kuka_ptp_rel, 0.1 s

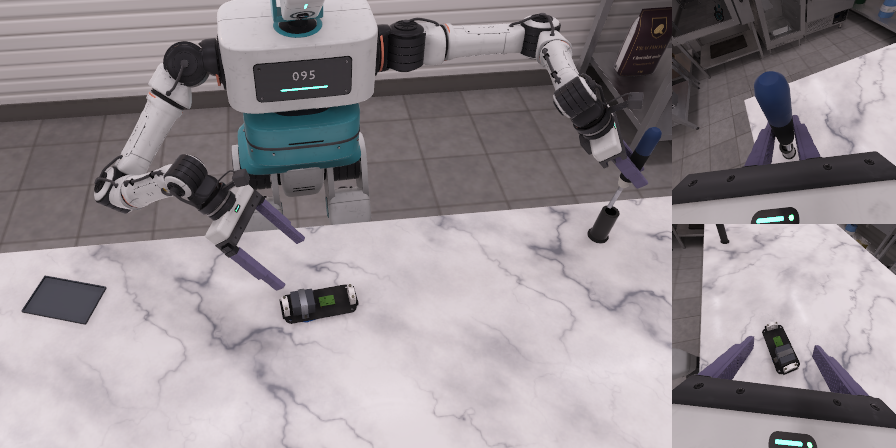R joints 37 38 -26 122 72 -84 170, 458 -79 905, 30 64 -71, 90 -43 -1, 109. L joints 97 91 -87 107 47 -96 81, 403 669 975, 20 69 -70, 95 -30 -2, 30. Torso joints 277. Base. Camera 1164 -101 1821, -65 11 -76, 16 99 0

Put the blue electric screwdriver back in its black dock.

L: PTP_REL {A1 -0.38, A2 0.28, A3 -0.32, A4 0.16, A5 -0.55, A6 0.56, A7 0.79}
L: GRIP(0.0)
